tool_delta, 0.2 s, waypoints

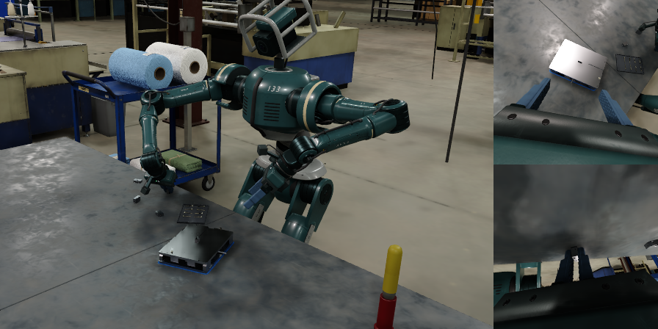R -277 799 1880, 20 77 61, -95 0 31, 10. L 33 607 1390, -66 74 10, 15 0 99, 90. Base. Camera 816, 1 34 94, 100 -3 0

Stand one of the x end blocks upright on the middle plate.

R499500499500500500490 L500500500 B500500500
